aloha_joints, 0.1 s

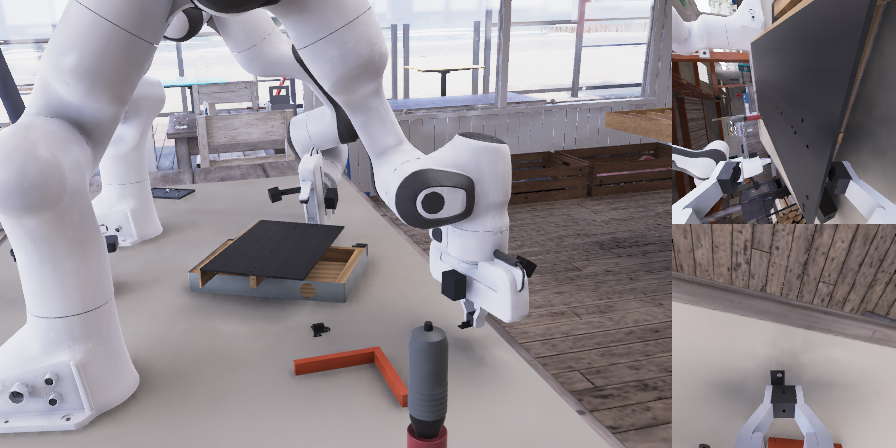R joints -1 34 -1 119 1 28 -15, 642 -378 42, 0 0 -100, 22 -98 0, 0. L joints 54 39 -41 126 87 95 -69, 458 80 93, -41 -84 -35, 13 33 -94, 76. Camera 260 -1189 486, 19 93 -31, 98 -21 -4
[0.937, 0.682, -0.707, 2.205, 1.511, 1.664, -1.197, 0.95, -0.022, 0.585, -0.010, 2.076, 0.018, 0.481, -0.266, 0.00]

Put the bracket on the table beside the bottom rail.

[0.937, 0.682, -0.707, 2.205, 1.511, 1.663, -1.198, 0.95, 0.088, 0.570, -0.030, 2.087, 0.042, 0.485, -0.064, 0.00]
